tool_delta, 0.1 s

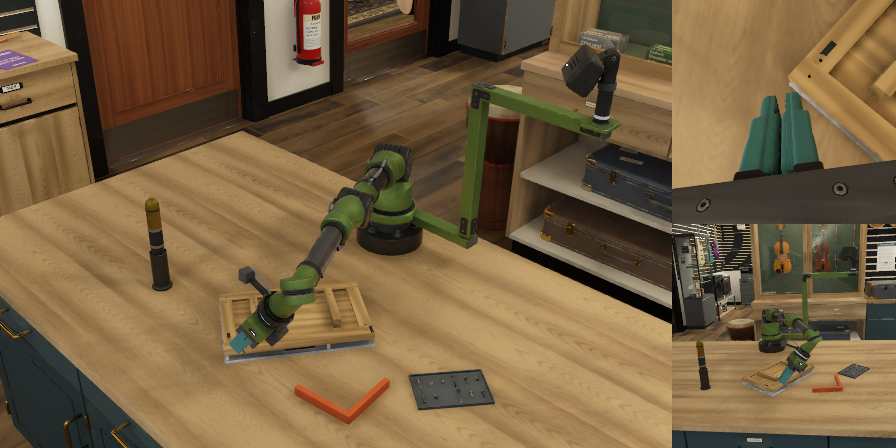R -186 977 1229, -55 78 30, 48 0 88, 6. Camera 1051, 0 50 87, 100 0 0

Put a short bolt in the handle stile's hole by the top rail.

R521490513504514494494
